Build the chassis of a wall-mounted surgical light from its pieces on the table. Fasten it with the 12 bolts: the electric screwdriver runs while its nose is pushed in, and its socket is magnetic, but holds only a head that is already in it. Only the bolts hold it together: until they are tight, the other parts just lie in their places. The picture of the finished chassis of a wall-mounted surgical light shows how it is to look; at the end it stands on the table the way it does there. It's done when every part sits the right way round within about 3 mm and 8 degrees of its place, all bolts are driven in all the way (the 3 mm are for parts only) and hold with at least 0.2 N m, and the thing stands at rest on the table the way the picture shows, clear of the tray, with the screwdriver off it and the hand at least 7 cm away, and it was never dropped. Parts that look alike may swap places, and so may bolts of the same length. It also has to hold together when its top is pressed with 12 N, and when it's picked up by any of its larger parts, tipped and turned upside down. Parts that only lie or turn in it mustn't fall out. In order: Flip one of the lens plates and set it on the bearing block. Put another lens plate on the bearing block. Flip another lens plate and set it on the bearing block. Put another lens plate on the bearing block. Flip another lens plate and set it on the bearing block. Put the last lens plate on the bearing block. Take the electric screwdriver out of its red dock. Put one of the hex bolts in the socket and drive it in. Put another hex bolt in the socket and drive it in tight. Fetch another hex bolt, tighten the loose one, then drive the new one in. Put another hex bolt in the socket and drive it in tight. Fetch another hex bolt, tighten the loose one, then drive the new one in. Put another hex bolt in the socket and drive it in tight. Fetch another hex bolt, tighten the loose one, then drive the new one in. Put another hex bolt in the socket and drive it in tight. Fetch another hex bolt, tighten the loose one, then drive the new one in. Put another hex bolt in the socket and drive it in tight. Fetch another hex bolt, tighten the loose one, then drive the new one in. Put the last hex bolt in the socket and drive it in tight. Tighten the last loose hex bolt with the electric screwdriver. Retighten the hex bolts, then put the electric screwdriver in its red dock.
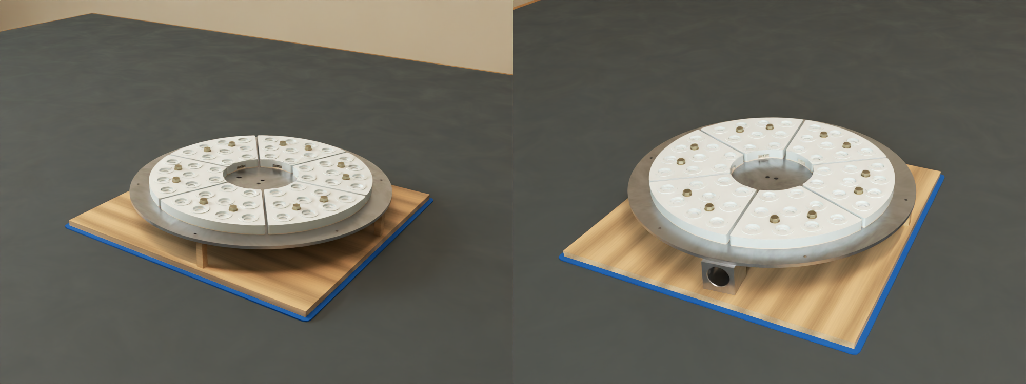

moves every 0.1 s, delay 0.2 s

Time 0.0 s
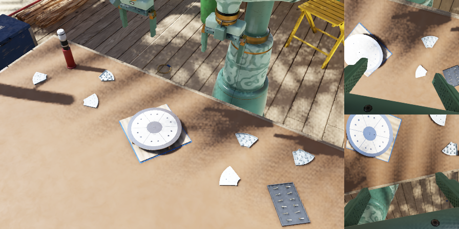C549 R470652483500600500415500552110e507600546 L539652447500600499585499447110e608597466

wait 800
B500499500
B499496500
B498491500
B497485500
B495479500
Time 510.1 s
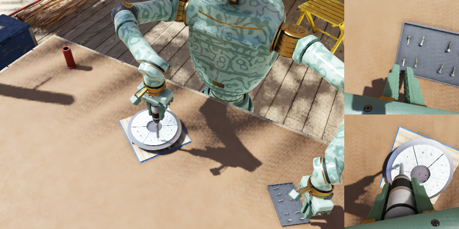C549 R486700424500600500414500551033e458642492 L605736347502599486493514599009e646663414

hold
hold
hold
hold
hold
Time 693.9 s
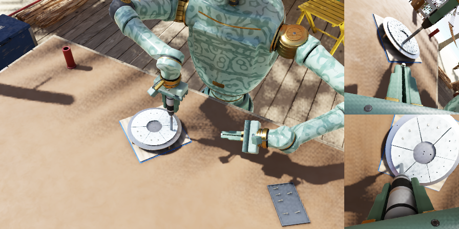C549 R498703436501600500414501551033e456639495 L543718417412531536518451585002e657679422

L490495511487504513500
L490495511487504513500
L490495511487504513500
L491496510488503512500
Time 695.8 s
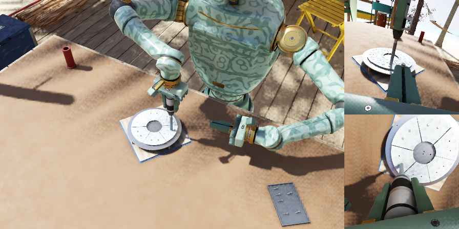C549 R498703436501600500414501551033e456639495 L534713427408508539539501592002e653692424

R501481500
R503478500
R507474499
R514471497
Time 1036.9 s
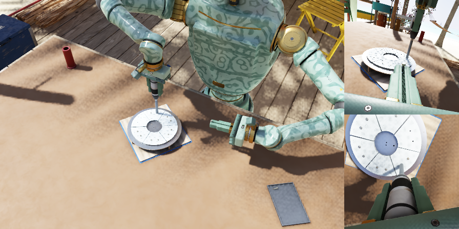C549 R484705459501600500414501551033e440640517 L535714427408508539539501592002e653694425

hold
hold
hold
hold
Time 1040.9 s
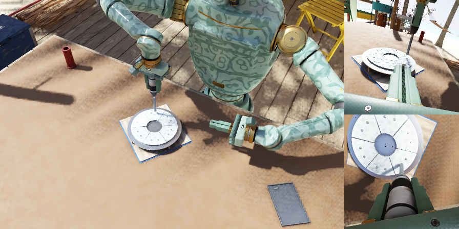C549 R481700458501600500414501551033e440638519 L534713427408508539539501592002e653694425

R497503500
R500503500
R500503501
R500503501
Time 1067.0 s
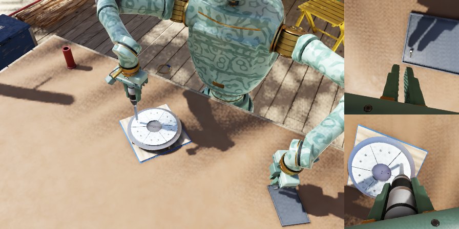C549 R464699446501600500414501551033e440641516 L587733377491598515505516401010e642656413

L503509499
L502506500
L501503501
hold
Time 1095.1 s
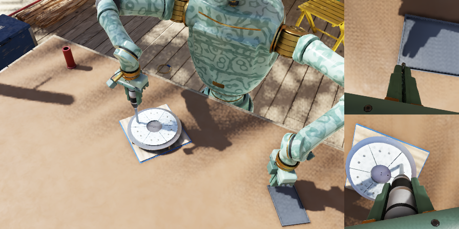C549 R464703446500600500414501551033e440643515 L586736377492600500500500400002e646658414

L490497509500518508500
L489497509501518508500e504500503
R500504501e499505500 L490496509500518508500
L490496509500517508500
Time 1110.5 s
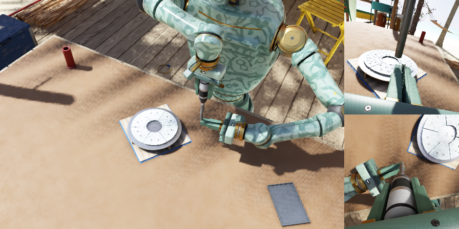C549 R526678427501600500414501551033e482624486 L526714430408508539539501592002e647696422

R502504508
R502506506
R501507503 L500499501
R500506501
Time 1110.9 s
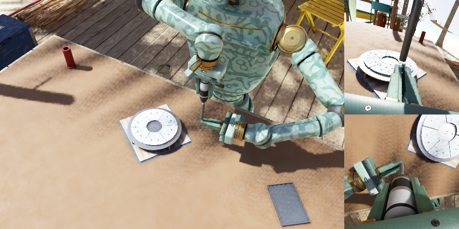C549 R527679429501600500414501551033e480624487 L526714430408508539539501592002e647696422

R500506501
R500505501
hold
hold
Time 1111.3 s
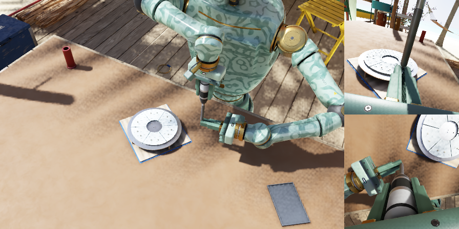C549 R527682430501600500414501551033e479625486 L526714430408509539539501592002e647696422

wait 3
R500500501
R500498501
R500498501
hold
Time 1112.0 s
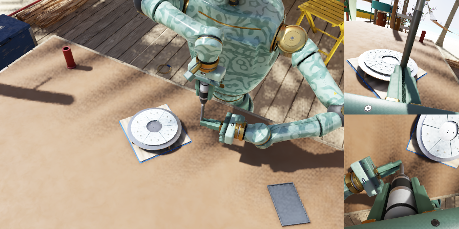C549 R527681430501600500414501551033e479625486 L526714430408509539539501592002e647696422

hold
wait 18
L500499500500500500514
L500499500500500500507
L500500501500500500497
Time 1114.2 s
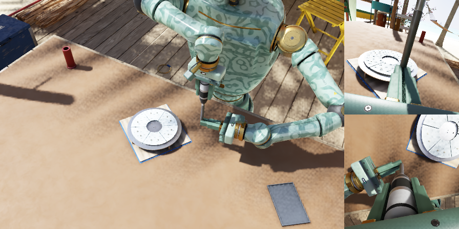C549 R527681430501600500414501551033e479624486 L526714430408509539539501592007e647696422

hold
L502499500500500500497
L505499499
L511499497
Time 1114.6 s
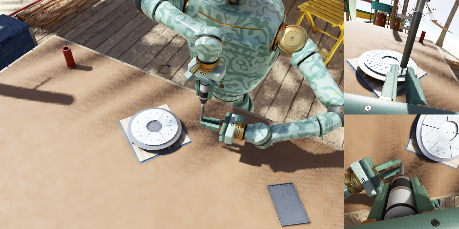C549 R527682430501600500414501551033e479624486 L526714430408509539539501592013e647696422

L517499494499500499500
R498498502 L522500491498500496500
R493499504 L525500491497500492500
R484502507 L525500491496500488500
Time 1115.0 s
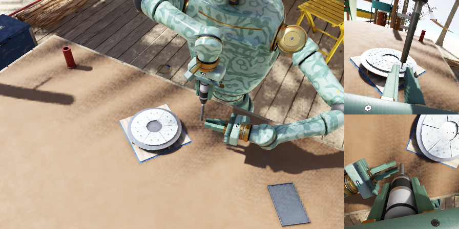C549 R527682430501600500414501551033e479624486 L531714428408510539539501592010e650695423

R473504510 L524501491494501485500
R463506513 L524502490493501483500
R456507515 L525502490493500482500
R452507517 L525501491493500482500
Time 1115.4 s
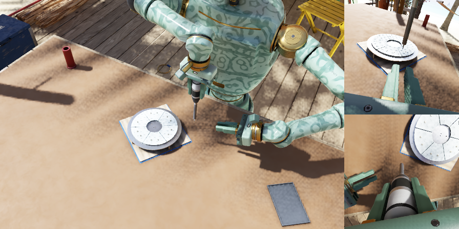C549 R518683433501600499414501551033e473625489 L541714424412529538540501592010e657684424

R452507518 L525502491493500482500
R451508518 L525502491493501482500
R451508518 L526502490493501482500
R451508517 L526502490493500482500
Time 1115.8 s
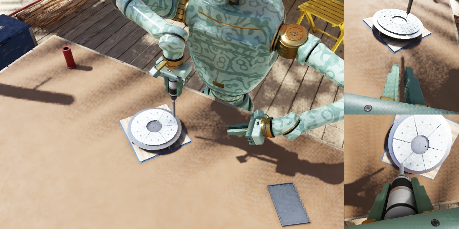C549 R499687440501600499414501551033e458628499 L552715419423554533539501592010e662674425

R452508517 L526501490493500482500
R456509516 L527500490493501481500
R463511515 L527500490493501481500
R472512511 L527500490492500482500e499490499
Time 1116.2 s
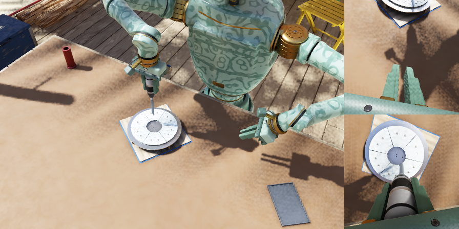C549 R478691448501600499414501551033e446633512 L562716415439575526540500592010e664670427

R482511507 L527500490493500482500
R491510504 L527500490493501482500
R497508502 L527500490493501482500
R500506501 L527500490493501481500
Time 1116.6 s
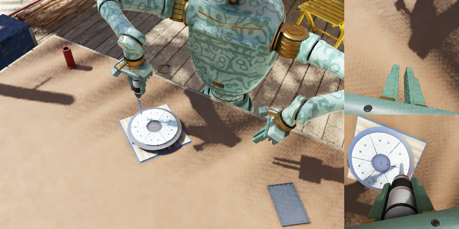C549 R468696452501600500414501551033e440638519 L574717410461590517539500592010e664666427

R501503501 L528499490493501481500
R500501500 L526499490493500482500
R500500500 L524498491494500484500
L519499494496501487500
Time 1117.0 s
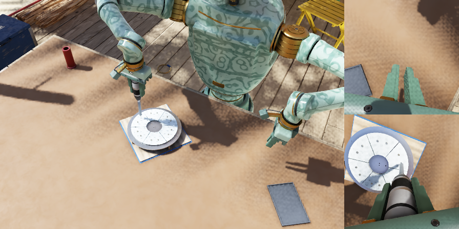C549 R467699452501600500414501551033e439640520 L585717405485599507540500592010e663664426

L512499496497501492500
L507499499498501495500
L503499500
hold
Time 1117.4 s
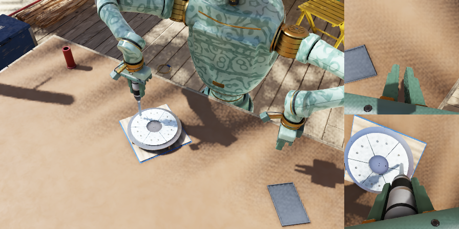C549 R467699452501600500414501551033e439640520 L592717402500600500539500592010e662663425

hold
hold
hold
hold
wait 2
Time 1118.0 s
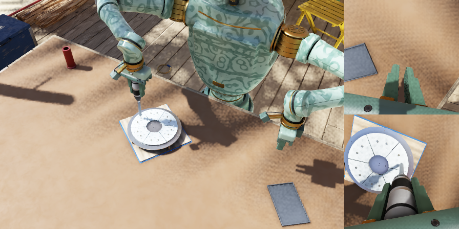C549 R467699452501600500414501551033e439640520 L592717402502600500540499592010e662663424

hold
hold
hold
hold
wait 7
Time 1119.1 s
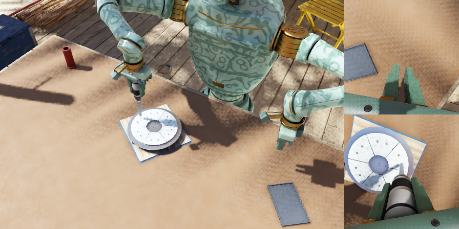C549 R467699452501600500414501551033e439640520 L592717402502600500540499592010e662663424

hold
hold
hold
hold
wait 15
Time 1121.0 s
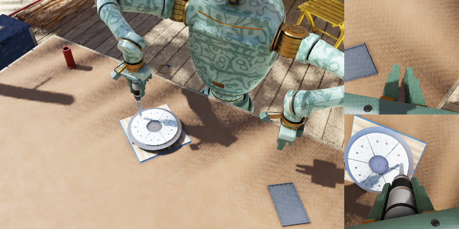C549 R467699452501600500414501551033e439640520 L592717402502600500540499592010e662663424

hold
hold
hold
hold
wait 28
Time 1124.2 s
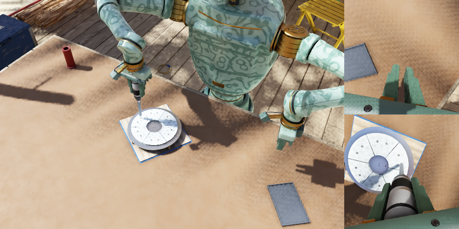C549 R467699452501600500414501551033e439640520 L592717402502600500540499592010e662663424

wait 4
R501502500
R501505499
R501503500
hold
hold
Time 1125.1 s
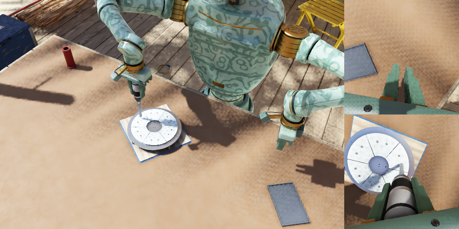C549 R467701452501600500414501551033e439641519 L592717402502600500540499592010e662663424

R500499501
R500499501
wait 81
R500501501
R500504501
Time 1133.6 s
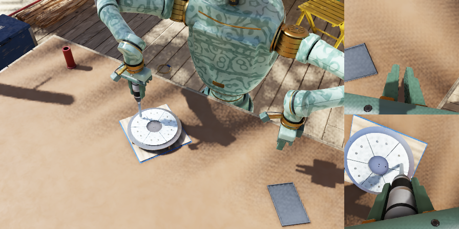C549 R467701452501600500414501551033e439641519 L592717402502600500540499592010e662663424

hold
hold
hold
hold
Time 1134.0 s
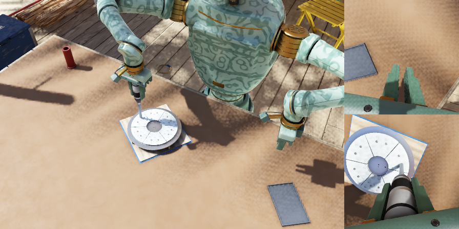C549 R467702452501600500414501551033e439642519 L592717402502600500540499592010e662663424

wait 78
R500501500
R500503500
R500505501
R500506501
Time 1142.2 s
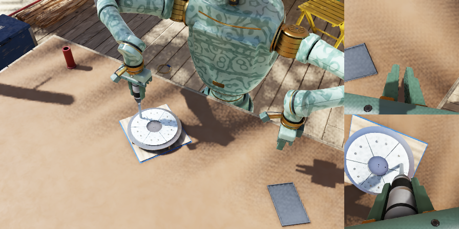C549 R467702452501600500414501551033e438642519 L592717402501600500540499592010e662663424

hold
R500504500
hold
R500504501
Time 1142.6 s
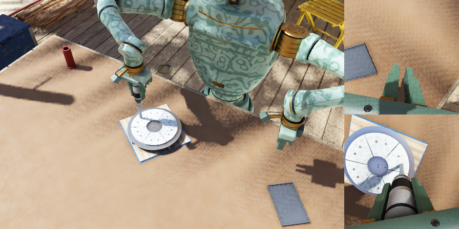C549 R467703452501600499414501551033e438643519 L592717402501600500540499592010e662663424

R500504501
hold
hold
hold
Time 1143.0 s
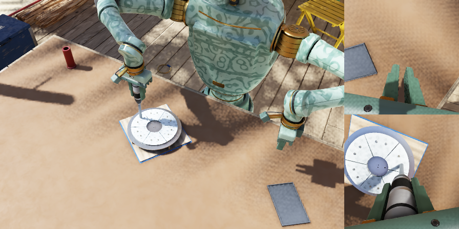C549 R467703452500600499414501551033e438643519 L592717402501600500540499592010e662663424

hold
hold
R500504501
hold
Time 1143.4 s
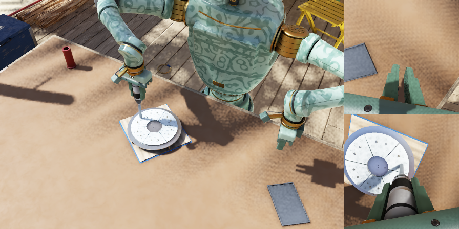C549 R467703452500600500414501551033e438643519 L592717402501600500540499592010e662663424

hold
hold
hold
R500504500
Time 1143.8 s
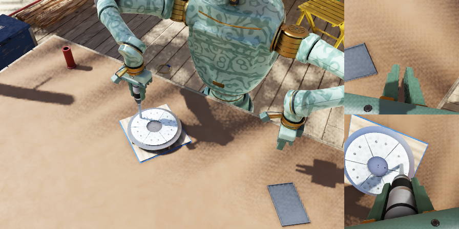C549 R467704452500600499414501551033e438643519 L592717402501600500540499592010e662663424

hold
hold
hold
R500504501
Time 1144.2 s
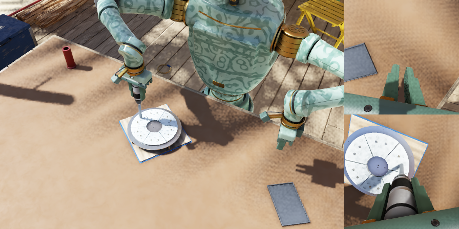C549 R467704452500600500414500551033e438643519 L592717402501600500540499592010e662663424

hold
hold
hold
hold
